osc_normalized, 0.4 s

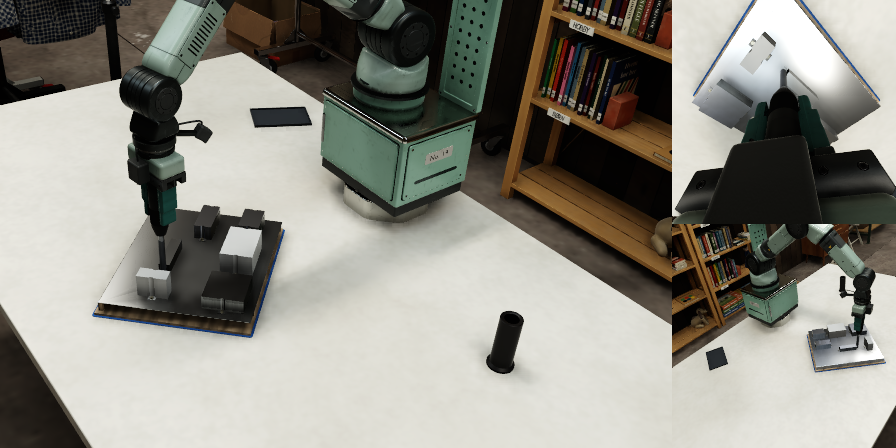R 548 4 924, -1 0 -100, 14 -99 0, 33. Camera 1040 1033 1687, -54 -62 -57, -78 62 7

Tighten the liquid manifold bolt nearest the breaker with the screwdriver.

[-0.002, 0.007, -0.020, 0.000, 0.000, 0.000, 1.00]
